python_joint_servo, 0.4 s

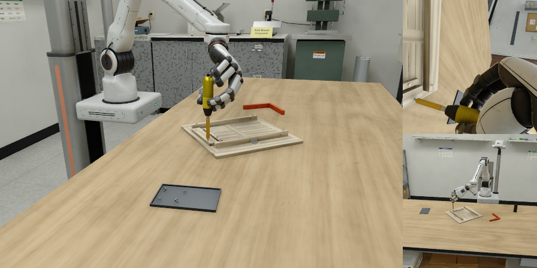R joints 18 19 104 -89 52 24, 587 -382 910, -36 -70 -61, 91 -40 -8, 25, tips 21 41 177, 34 90 178, 9 84 178, -15 62 79, -31 60 72. Torso joints 380. Base. Camera 857 -1341 1167, -28 90 -34, 96 29 -1
arm.servo_j([0.314, 0.337, 1.815, -1.558, 0.912, 0.421])
arm.gripper.move(0.025)
arm.move_thumb(0.021, 0.041, 0.177)
arm.move_index(0.034, 0.090, 0.178)
arm.move_middle(0.009, 0.084, 0.178)
arm.move_ring(-0.015, 0.062, 0.079)
arm.move_little(-0.031, 0.060, 0.072)
torso.move(0.380)
base.move(0.000, 0.000, 0.000)

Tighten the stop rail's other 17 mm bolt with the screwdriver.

arm.servo_j([0.315, 0.342, 1.818, -1.561, 0.908, 0.432])
arm.gripper.move(0.009)
arm.move_thumb(0.025, 0.080, 0.163)
arm.move_index(0.031, 0.070, 0.172)
arm.move_middle(0.008, 0.067, 0.170)
arm.move_ring(-0.015, 0.061, 0.081)
arm.move_little(-0.030, 0.059, 0.074)
